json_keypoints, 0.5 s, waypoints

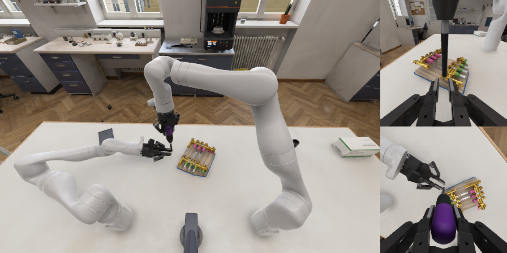R 391 122 286, 0 0 -100, 65 -76 -1, 35. L 389 149 94, 9 -96 -26, -100 -9 0, 18. Camera -81 2 826, 68 2 -73, 3 -100 0
{"right": {"points": [390.9, 121.0, 406.0, 372.7, 142.5, 286.2, 408.3, 100.7, 285.9]}, "left": {"points": [377.9, 264.4, 125.0, 369.9, 147.3, 93.8, 407.5, 150.8, 93.7]}}

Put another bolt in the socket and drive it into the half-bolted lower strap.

{"right": {"points": [366.2, 70.5, 414.7, 358.2, 77.2, 294.7, 373.6, 64.4, 294.7]}, "left": {"points": [410.5, 365.6, 153.7, 401.3, 257.6, 100.0, 429.3, 261.7, 94.7]}}
